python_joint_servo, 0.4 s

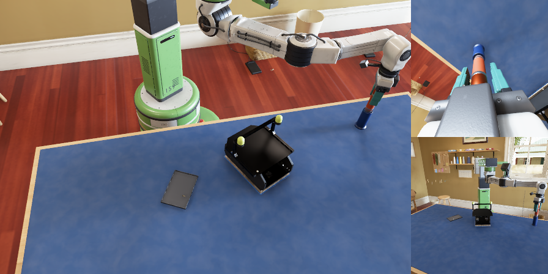R joints -4 92 -91 61 92 -90 37, 927 320 925, 0 0 -100, 47 -88 0, 50. Torso joints 340. Base. Camera 1205 -844 1819, -49 44 -75, 67 74 0
arm.servo_j([-0.070, 1.598, -1.592, 1.070, 1.607, -1.565, 0.651])
arm.gripper.move(0.050)
torso.move(0.340)
base.move(0.000, 0.000, 0.000)

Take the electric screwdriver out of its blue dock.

arm.servo_j([-0.076, 1.588, -1.594, 1.060, 1.599, -1.558, 0.646])
